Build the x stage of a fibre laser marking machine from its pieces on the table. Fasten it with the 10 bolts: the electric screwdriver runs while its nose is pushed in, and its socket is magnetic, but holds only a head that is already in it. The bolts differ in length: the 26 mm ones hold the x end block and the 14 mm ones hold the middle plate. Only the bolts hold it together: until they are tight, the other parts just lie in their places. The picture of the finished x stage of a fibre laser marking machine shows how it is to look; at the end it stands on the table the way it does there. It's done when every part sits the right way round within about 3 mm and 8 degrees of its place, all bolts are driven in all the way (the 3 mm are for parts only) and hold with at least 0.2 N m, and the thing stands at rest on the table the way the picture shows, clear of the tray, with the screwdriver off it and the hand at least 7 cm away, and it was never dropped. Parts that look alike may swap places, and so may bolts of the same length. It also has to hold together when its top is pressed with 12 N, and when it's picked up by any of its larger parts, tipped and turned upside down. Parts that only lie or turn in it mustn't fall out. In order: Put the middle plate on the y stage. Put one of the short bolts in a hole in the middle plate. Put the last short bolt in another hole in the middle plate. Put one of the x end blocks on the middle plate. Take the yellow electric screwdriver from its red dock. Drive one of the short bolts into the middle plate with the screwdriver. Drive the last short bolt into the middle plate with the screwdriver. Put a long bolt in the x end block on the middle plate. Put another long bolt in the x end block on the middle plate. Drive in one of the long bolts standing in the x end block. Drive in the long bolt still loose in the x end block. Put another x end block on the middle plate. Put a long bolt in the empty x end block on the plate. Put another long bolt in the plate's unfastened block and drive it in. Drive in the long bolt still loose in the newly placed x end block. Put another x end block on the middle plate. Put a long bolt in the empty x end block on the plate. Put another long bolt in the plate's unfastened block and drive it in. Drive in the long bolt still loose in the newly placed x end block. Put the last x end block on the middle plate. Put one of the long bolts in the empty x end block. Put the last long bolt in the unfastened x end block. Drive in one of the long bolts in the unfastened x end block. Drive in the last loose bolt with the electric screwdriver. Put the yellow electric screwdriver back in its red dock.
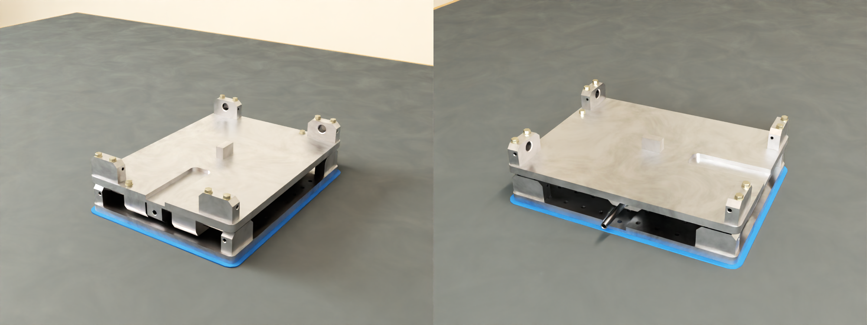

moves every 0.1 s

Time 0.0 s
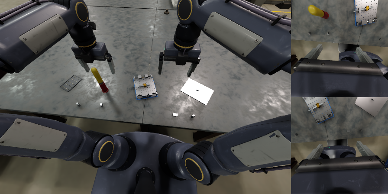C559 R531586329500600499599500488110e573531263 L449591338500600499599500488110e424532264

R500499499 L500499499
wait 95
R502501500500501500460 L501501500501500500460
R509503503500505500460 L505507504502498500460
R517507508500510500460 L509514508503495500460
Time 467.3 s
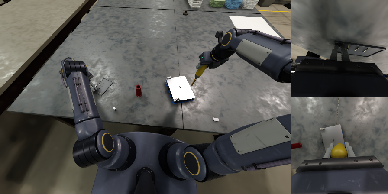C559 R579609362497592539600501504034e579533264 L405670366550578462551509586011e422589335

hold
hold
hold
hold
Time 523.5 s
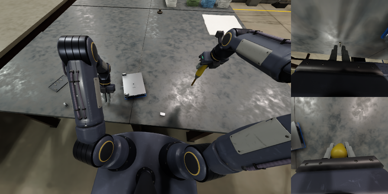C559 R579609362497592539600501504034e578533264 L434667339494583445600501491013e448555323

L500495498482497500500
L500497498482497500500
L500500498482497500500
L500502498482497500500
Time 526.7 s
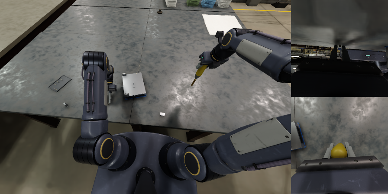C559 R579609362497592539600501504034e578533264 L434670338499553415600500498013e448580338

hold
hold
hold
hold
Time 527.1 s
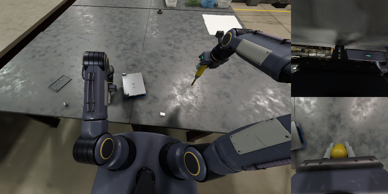C559 R579609362497592539600501504034e578533264 L434670338498553415600500498006e448580338

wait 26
L501498499
L501492499502498500500
L500485499505495500500
L500482500510491500500
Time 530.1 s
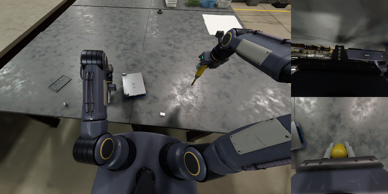C559 R579609362497592539600501504034e578533264 L434667338501556417600500501006e447576336

L501481501513488501500
L504482500514486501500
L506483501514486502500
L508484501514487503500
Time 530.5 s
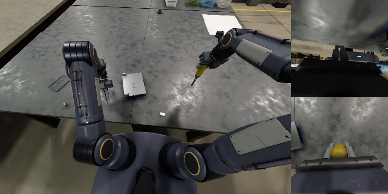C559 R579609362497592539600501504034e578533264 L436660339515571431598499520006e443562327

L510484502513487503500
L511485503513486504500
L511486504513487505500
L513488504513487505500
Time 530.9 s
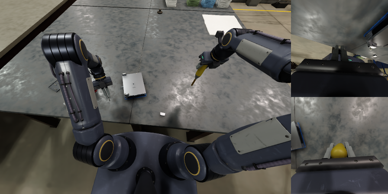C559 R579609362497592539600501504034e578533264 L440654340521584450592500539006e443549316

L514488504513487505500
L515490504513486506500
L516491504512486507500
L516492504512487508500e511483475
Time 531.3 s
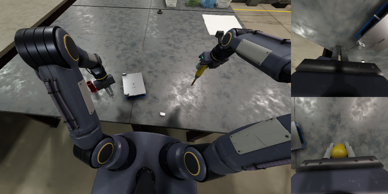C559 R579609363497592539600501504034e578533264 L447650342522593471583498556006e444540305

L515492504512487508500
L516493504511487509500
L516495505511487509500
L517496505510487510500
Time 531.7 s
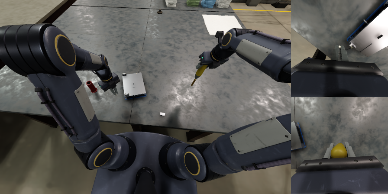C559 R579609363497592539600501504034e578533264 L453648345513599490571498571006e449534295

L518497504510487510500
L518497504509487511500
L517498504509487511500
L517499505508487511500
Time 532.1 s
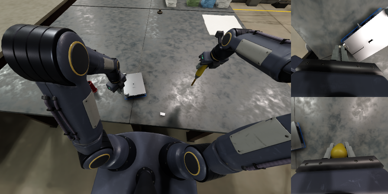C559 R579609363497592539600501504034e578533264 L461647347497600505556497583006e461532289

L517500505508487512500
L517501505507486512500
L517503505507486513500
L515506504506487513500
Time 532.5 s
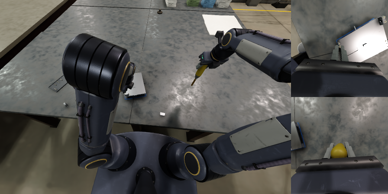C559 R579609363497592539600501504034e578533264 L468648349478597513539497592006e482537285

L513509503505487513500
L506510501505488512500
L501509500504489511500
L499505499
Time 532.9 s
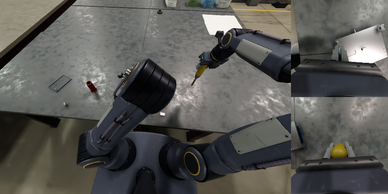C559 R579609363497592539600501504034e578533264 L471651350458590514523496597006e503548282

L498503498
L498501498500500500500
hold
hold
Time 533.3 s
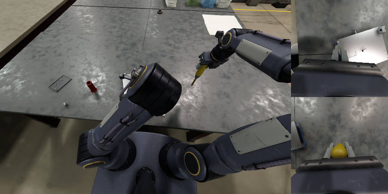C559 R579609363497592539600501504034e578533264 L471652350456589514521496598006e505549282

hold
hold
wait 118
L499500500
L498501500
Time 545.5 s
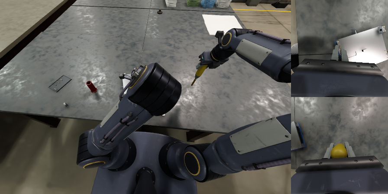C559 R579609363497592539600501504034e578533264 L471652350456589514522496598006e504549283

hold
L499501499
hold
L499501499
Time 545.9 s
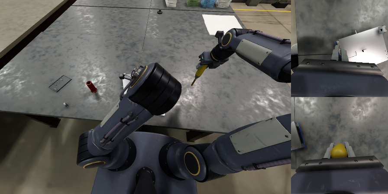C559 R579609363497592539600501504034e578533264 L471653350456589514522496598006e505550283

hold
hold
L500500500
L500501500
